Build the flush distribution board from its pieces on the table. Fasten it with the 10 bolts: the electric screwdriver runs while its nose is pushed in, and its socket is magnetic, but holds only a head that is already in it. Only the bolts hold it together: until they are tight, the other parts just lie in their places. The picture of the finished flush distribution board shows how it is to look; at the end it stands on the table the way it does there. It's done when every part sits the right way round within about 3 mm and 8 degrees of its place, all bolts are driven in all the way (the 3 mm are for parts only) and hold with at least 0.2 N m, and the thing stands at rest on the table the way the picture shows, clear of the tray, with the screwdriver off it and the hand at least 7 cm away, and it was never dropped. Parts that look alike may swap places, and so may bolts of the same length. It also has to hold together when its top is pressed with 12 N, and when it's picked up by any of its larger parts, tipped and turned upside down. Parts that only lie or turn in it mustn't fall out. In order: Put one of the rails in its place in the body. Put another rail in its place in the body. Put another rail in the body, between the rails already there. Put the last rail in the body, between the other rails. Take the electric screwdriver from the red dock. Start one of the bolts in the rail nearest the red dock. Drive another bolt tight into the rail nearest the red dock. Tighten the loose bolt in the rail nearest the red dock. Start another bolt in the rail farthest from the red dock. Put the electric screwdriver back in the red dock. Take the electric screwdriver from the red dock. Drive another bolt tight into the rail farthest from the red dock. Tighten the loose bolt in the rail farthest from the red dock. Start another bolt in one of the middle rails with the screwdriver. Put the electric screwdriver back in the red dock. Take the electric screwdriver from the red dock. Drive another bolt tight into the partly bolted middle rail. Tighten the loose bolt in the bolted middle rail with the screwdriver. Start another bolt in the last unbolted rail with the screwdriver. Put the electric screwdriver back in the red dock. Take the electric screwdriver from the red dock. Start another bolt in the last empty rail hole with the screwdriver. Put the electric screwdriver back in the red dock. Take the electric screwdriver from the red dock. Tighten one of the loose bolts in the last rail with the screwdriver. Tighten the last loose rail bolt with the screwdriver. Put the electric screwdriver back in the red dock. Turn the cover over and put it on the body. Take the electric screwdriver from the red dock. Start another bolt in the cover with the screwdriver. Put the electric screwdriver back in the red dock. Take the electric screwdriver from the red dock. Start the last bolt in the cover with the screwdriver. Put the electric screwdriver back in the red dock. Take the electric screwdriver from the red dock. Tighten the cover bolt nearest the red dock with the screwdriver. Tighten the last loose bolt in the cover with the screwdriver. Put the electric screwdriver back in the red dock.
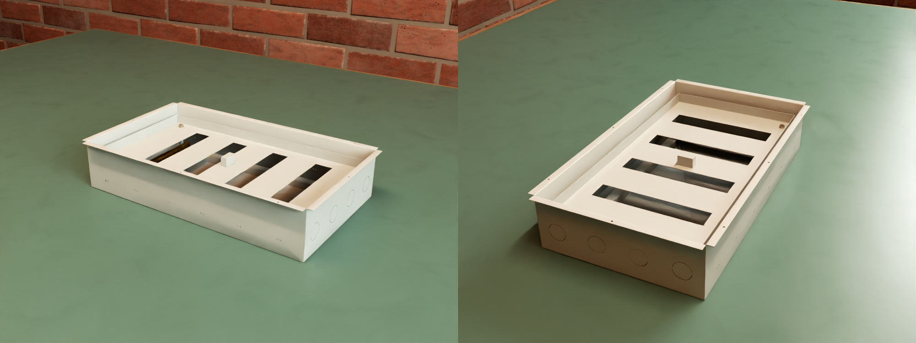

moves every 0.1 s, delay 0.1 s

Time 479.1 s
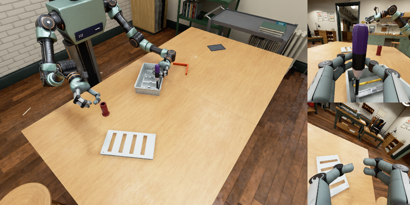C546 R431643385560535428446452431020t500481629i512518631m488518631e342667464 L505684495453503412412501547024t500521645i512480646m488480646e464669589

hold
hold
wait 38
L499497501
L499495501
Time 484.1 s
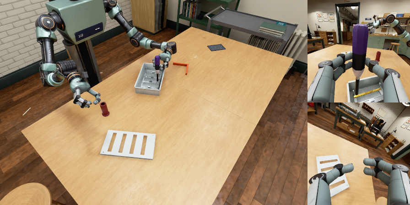C546 R431643385560535428446452431020t500481629i512518631m488518631e342667464 L505666494453504412412501547024t500521645i512480646m488480646e465669591

L499493504499500501500
hold
hold
hold
hold
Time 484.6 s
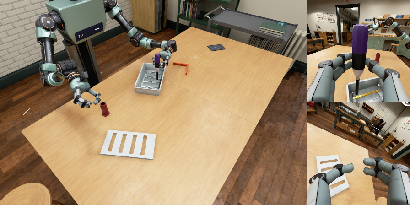C546 R431643385560535428446452431020t500481629i512518631m488518631e342667464 L505664495453503412412501547024t500521645i512480646m488480646e465669592

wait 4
B500502500
B501507500
B501514500
L501499503500500500500 B501521500
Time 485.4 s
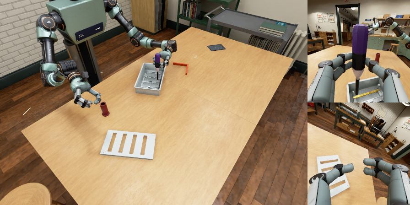C546 R432643386560535429446452431020t500481629i512518631m488518631e343667465 L506664496453503412412501547024t500521645i512480646m488480646e466669592

B502527500
B503533500
B503539500
B503545500
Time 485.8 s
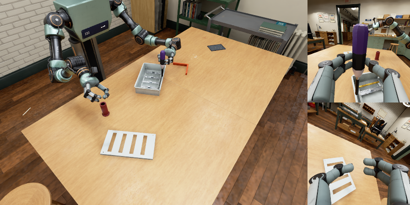C546 R441643396560535429446452431020t500481629i512518631m488518631e351667473 L515664506453504412412501547024t500521645i512480646m488480646e474669601

B503549500
B504554500
B504557500
B504563500
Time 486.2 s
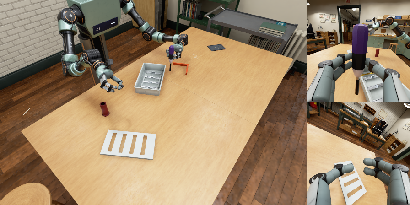C546 R457643412560535429446452431020t500481629i512518631m488518631e366667488 L531664522453503412412501547024t500521645i512480646m488480646e489669616

B505564500
B505566500
B505569500
B505571500
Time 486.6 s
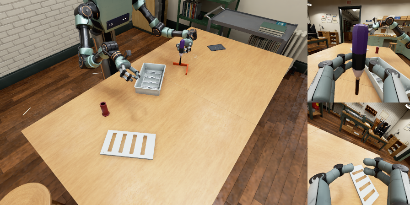C546 R478643432560535429446452431020t500481629i512518631m488518631e386667508 L551664542453504412412501547024t500521645i512480646m488480646e509669636

Lm500518493 B505571500
B505573500
B505571500
B505571500
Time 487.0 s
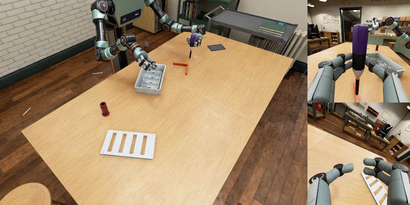C546 R500643455560535428446452431020t500481629i512518631m488518631e408667531 L574664565453503412412501547024t500521645i512480646m488480646e532669658

B505568500
B505567500
B505563500
B504560500
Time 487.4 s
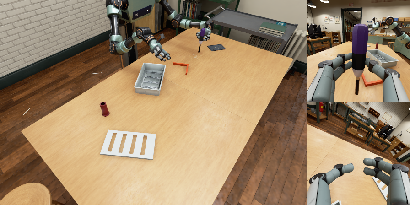C546 R522643477560535428446452431020t500481629i512518631m488518631e430667553 L595664587453503412412501547024t500521645i512480646m488480646e553669680

B504557500
B504552500
B503548500
B503542500
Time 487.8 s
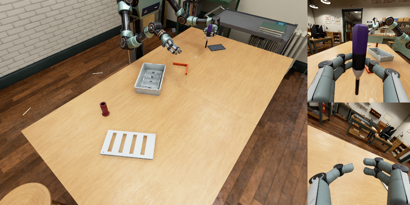C546 R539643494560535428446452431020t500481629i512518631m488518631e448667571 L613664604453503412412501547024t500521645i512480646m488480646e571669698

B503536500
B502531500
B501525500
B501518500
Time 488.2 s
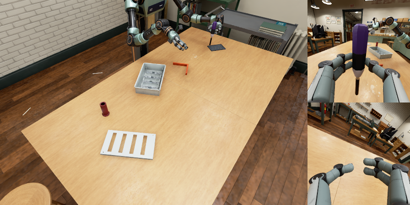C546 R550643505560535428446452431020t500481629i512518631m488518631e459667583 L623664615453503412412501547024t500521645i512480646m488480646e583669710

B501512500
hold
hold
hold
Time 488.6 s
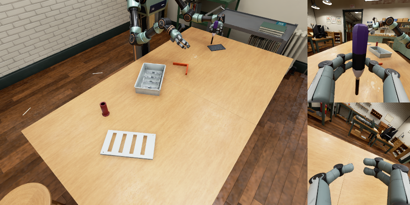C546 R553643508560535428446452431020t500481629i512518631m488518631e463667587 L627664618453503412412501547024t500521645i512480646m488480646e587669714

hold
hold
hold
hold
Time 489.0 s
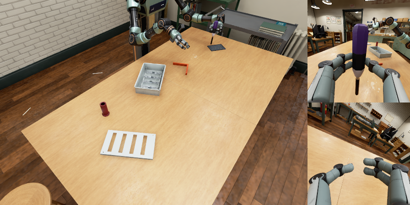C546 R552643508560535428446452431020t500481629i512518631m488518631e463667587 L626664618453503412412501547024t500521645i512480646m488480646e587669714

hold
hold
hold
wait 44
L501500503500499500500
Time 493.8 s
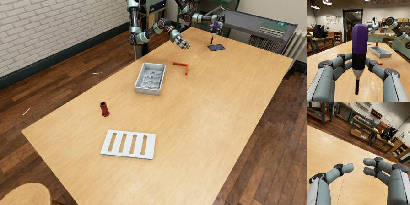C546 R552643508560535428446452431020t500481629i512518631m488518631e463667587 L626664618453503412412501547024t500521645i512480646m488480646e587669714

L505502506500498500500
L511505512499496500500
L517509518499494501500
L522513523499492501500
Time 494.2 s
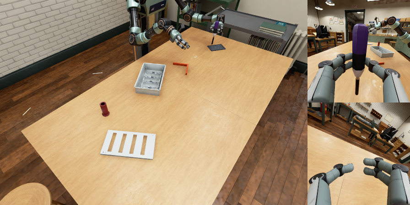C546 R552643508560535428446452431020t500481629i512518631m488518631e463667587 L630666621457503410410501543024t500521645i512480646m488480646e587669716

L527515527499491500500
L527516528499491500500
L523516526500491500500
L518515520500493500500
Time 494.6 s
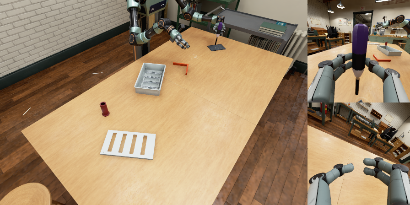C546 R552643508560535428446452431020t500481629i512518631m488518631e463667587 L642674632470502405405500530024t500521645i512480646m488480646e589669725

L511513513500496500500
L505510507500498500500
L501508503
hold
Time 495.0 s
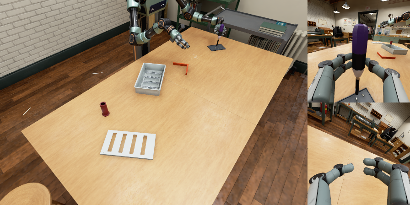C546 R552643508560535428446452431020t500481629i512518631m488518631e463667587 L647680637475502403403500525024t500521645i512480646m488480646e589669729

L499499500
hold
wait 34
L498500500
L498502500
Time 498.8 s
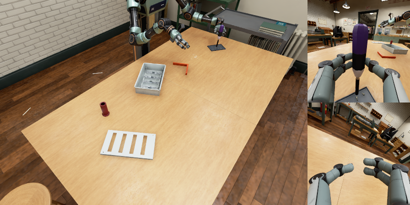C546 R552643508560535428446452431020t500481629i512518631m488518631e463667587 L647681637475502403403500525024t500521645i512480646m488480646e589669729

L499505501
L499507501m500518494
L498508501
L498506501
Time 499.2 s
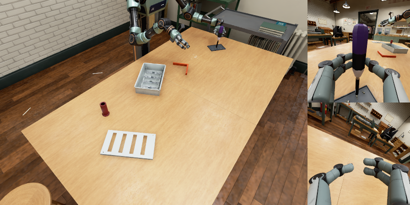C546 R552643508560535428446452431020t500481629i512518631m488518631e463667587 L647683637475502403403500525024t500521645i512480646m488480646e589669728

L499503501
L499501501
L499500501
hold
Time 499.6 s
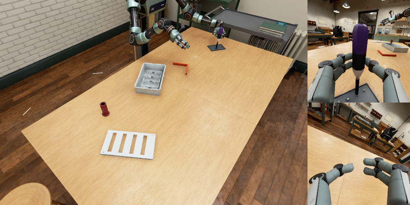C546 R552643508560535428446452431020t500481629i512518631m488518631e463667587 L647686637475502403403500525024t500521645i512480646m488480646e589669727

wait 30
Lm500519493
hold
hold
L499499500
hold
hold
L499499501
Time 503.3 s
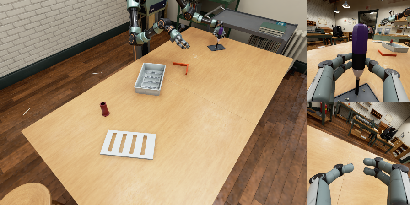C546 R552643508560535428446452431020t500481629i512518631m488518631e463667587 L647686637475502403403500525024t500521645i512480646m488480646e589669727

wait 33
L497499502500498500500
L493499504500494500500
L489500507500490499500i500518494
L486500509500485500500
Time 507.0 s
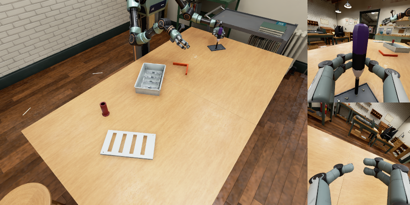C546 R552643508560535428446452431020t500481629i512518631m488518631e463667587 L646686637479502402402500521024t500521645i512480646m488479646e587671730

L485500509500480500500
L484500508500479500500
L484500508499479501500
L484500508499479501500
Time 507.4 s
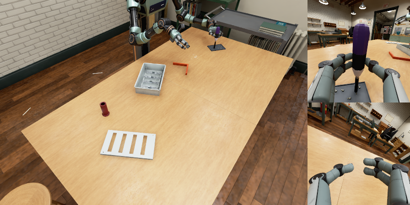C546 R552643508560535428446452431020t500481629i512518631m488518631e463667587 L641686641506503400400501494024t500521645i512480646m488479646e572680745

L484500507500479500500
L486500506500482500500
L488499506499484500500
L492499504500490500500
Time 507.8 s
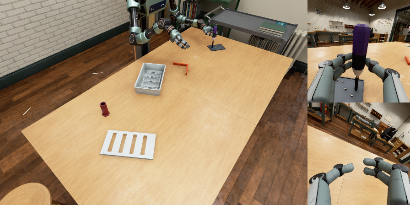C546 R552643508560535428446452431020t500481629i512518631m488518631e463667587 L635686644535502406406501465024t500521645i512480646m488479647e555684752

L496499503500494501500
L499498502
L499496501
L500492500
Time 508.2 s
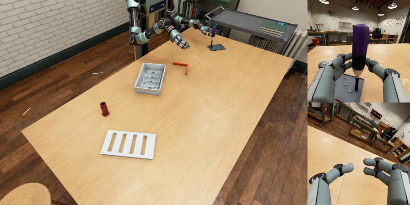C546 R552643508560535428446452431020t500481629i512518631m488518631e463667587 L633686645545502411411500455024t500521645i512480646m488479646e548686751

L501486499
L501484498
L500486498
L500492499
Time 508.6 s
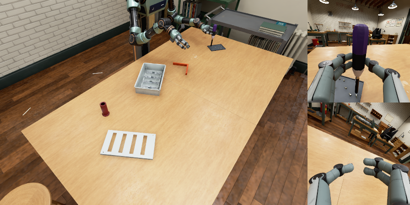C546 R552643508560535428446452431020t500481629i512518631m488518631e463667587 L634682644545502411411500455024t500521645i512480646m488479646e550685751

hold
hold
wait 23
Lm500520492
hold
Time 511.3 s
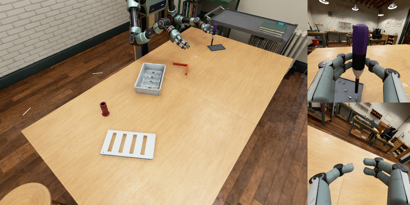C546 R552643508560535428446452431020t500481629i512518631m488518631e463667587 L634680644545502411411500455024t500521645i512480646m488479646e550685751

hold
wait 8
L499497501
L499492500499500500500
L499487499
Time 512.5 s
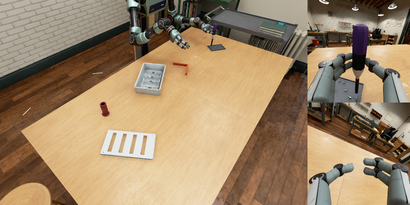C546 R552643508560535428446452431020t500481629i512518631m488518631e463667587 L634680644545502411411500455024t500521645i512480646m488479646e550685751

L499482499499500500500
L499480500
L499481502500500499500
L500486503501500499500
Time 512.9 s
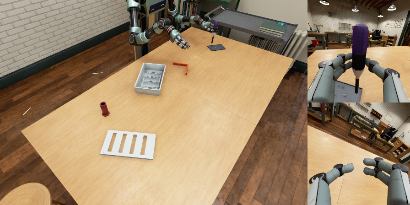C546 R552643508560535428446452431020t500481629i512518631m488518631e463667587 L634674643545501411411499455024t500521645i512480646m488480646e552685751

L500493502
L499496501
hold
hold
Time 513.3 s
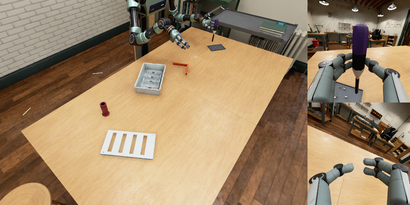C546 R552643508560535428446452431020t500481629i512518631m488518631e463667587 L634670644545502411411500455024t500521645i512480646m488480646e554684752

hold
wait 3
B500498500
B501489500
B504474500
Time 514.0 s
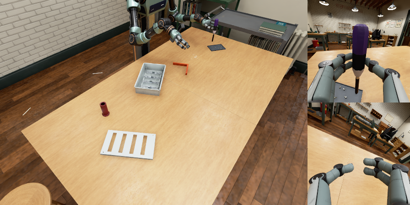C546 R552643508560535428446452431020t500481629i512518631m488518631e463667587 L634670643545502411411500455024t500521645i512480646m488480646e553684752

B506461500
B506456500
B505459500
B504471500
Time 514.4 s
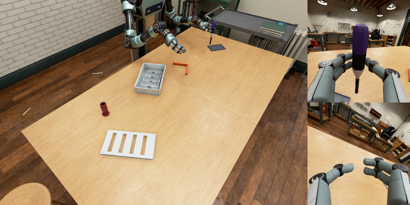C546 R542644492560536428446452431020t500481629i512518631m488518631e455667574 L624670628545502411410501455024t500521645i512480646m488480646e545684739

B501488500
hold
hold
L500499502i500518493
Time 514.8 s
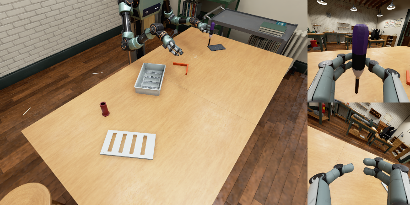C546 R540643489560535428446452431020t500481629i512518631m488518631e451667568 L621670625545502411411500455024t500521645i512480646m488480646e541684734

hold
hold
hold
hold
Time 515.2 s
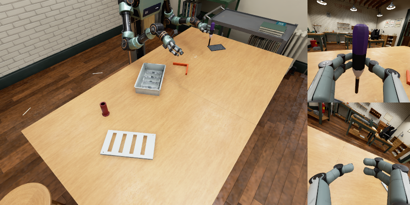C546 R540643488560535428446452431020t500481629i512518631m488518631e451667568 L621670624545502411411501455024t500521645i512480646m488480646e541684734

hold
hold
hold
hold
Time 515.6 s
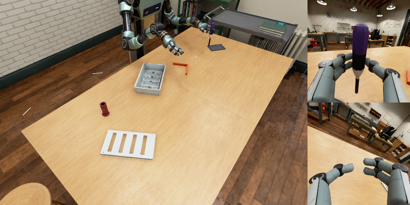C546 R540643489560535428446452431020t500481629i512518631m488518631e451667568 L621670625545502411411500455024t500521645i512480646m488480646e541684734

hold
hold
hold
hold
hold
hold
hold
hold
hold
hold
hold
hold
hold
hold
hold
Lt500478491
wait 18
L500499501
L504501502502500499500
L509503502505501499500
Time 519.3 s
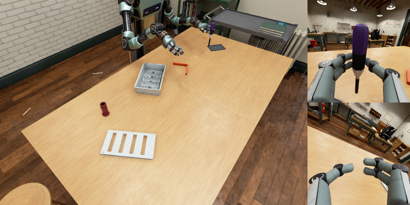C546 R540643489560535428446452431020t500481629i512518631m488518631e451667568 L622671625545502411411500455024t500521645i512480646m488480646e541684734

L517506503508503499500
L525508504512504499500
L529507502515506501500
L528505499517508504500
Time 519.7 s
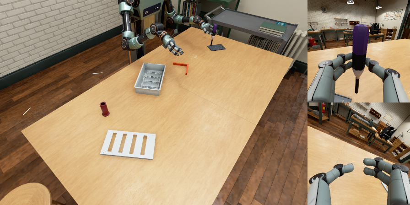C546 R540643489560535428446452431020t500481629i512518631m488518631e451667568 L629674626541513410409507459024t500521645i512480646m488480646e550681734

L525501496517509507500
L519498492515509511500
L516497490514508514500
L515499490513506516500
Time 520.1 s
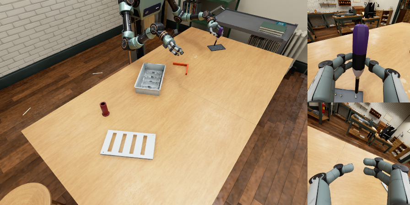C546 R540643489560535428446452431020t500481629i512518631m488518631e451667568 L640677623526538411404505474024t500521645i512480646m488480646e567675726

L515503492512504517500
L516506493511502519500
L517509496511500519500
L516512499511499518500
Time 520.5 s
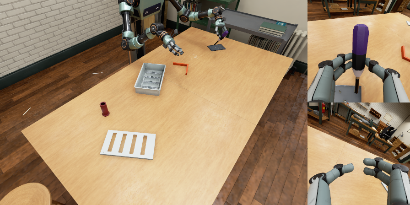C546 R540643489560535428446452431020t500481629i512518631m488518631e451667568 L647679619507558419403483480024t500521645i512480646m488480646e579667709

L514515502510498517500
L511516503509497514500
L507516503506497510500
L503515503504498506500
